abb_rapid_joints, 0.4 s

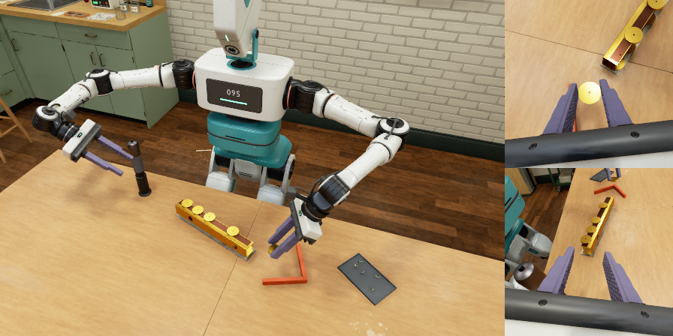R joints 83 64 -78 78 -38 90 -66, 460 -251 217, -15 82 -56, 97 0 -26, 50. L joints 91 67 -95 95 -68 62 -43, 518 274 109, 21 -48 -85, -90 -43 2, 38. Torso joints 289. Base. Camera 1102 401 895, -73 -25 -64, -34 94 2
T_ROB_R: MoveAbsJ [83.1,64.2,-78.3,78.2,-38.5,89.9,-66.3], vmax, fine, tool0;
T_ROB_R: g_MoveTo 49.7;
T_ROB_L: MoveAbsJ [90.6,67.0,-95.1,94.7,-68.5,61.8,-43.1], vmax, fine, tool0;
T_ROB_L: g_MoveTo 37.5;
Set_torso [288.8];
Set_base [0.0,0.0,0.0];

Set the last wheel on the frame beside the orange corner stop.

T_ROB_R: MoveAbsJ [84.8,64.3,-79.6,78.2,-38.0,90.2,-65.8], vmax, fine, tool0;
T_ROB_L: MoveAbsJ [90.7,62.8,-97.3,102.0,-68.1,56.9,-43.0], vmax, fine, tool0;
T_ROB_L: g_MoveTo 27.6;
Set_torso [281.5];
